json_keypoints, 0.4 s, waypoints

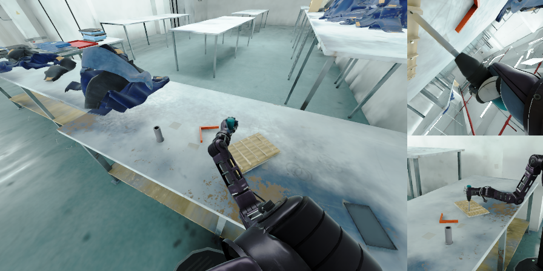R 464 -476 182, -8 -100 -3, 99 -8 -7, 0, tips 14 38 101, 18 43 103, 4 39 101, -9 40 100, -23 51 92. Base. Head -34 44. Camera 117 -48 630, 59 -40 -70, -56 -83 0
{"arm": {"points": [474.2, -356.7, 184.6, 454.2, -475.5, 182.2, 474.1, -477.1, 180.9], "thumb": [13.9, 37.7, 101.1], "index": [17.6, 43.2, 103.1], "middle": [3.9, 38.8, 100.9], "ring": [-9.5, 39.5, 100.2], "little": [-23.2, 51.3, 92.0]}, "base": [0.0, 0.0, 0.000], "head": [-0.594, 0.776]}

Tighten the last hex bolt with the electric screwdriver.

{"arm": {"points": [473.7, -357.2, 181.1, 453.4, -475.8, 178.8, 473.3, -477.5, 177.4], "thumb": [19.0, 57.4, 91.6], "index": [16.1, 23.6, 91.4], "middle": [4.0, 39.1, 100.9], "little": [-22.7, 49.5, 91.1]}}
